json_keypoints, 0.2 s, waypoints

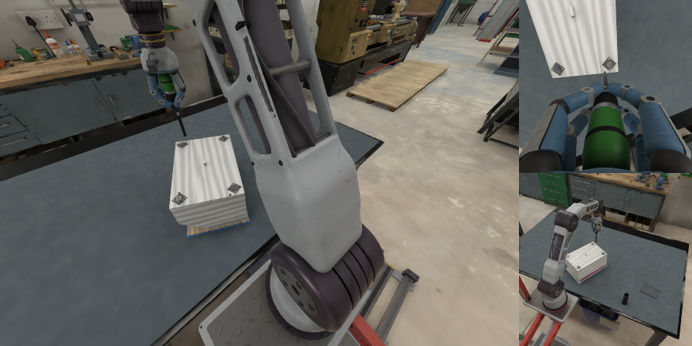R 915 -21 316, 1 1 -100, 49 87 1, 4, tips 19 -10 145, 18 10 145, -18 12 145, -18 -11 145. Base. Camera 292 138 570, 53 -45 -72, -65 -76 0
{"arm": {"points": [913.9, -22.5, 435.5, 909.3, -32.0, 315.4, 921.2, -10.9, 315.7], "thumb": [18.6, -9.8, 145.0], "index": [18.4, 10.3, 144.9], "middle": [-18.4, 11.8, 145.2], "ring": [-18.4, -11.5, 144.8]}, "base": [0.0, 0.0, 0.000]}

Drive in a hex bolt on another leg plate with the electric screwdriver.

{"arm": {"points": [907.1, -19.4, 433.5, 903.7, -27.2, 313.4, 913.6, -9.7, 313.7], "thumb": [15.5, 16.0, 129.1], "index": [24.4, -25.7, 118.9], "middle": [-12.4, -26.2, 118.2], "ring": [-12.4, 26.5, 117.8]}, "base": [0.1, -0.2, 0.000]}
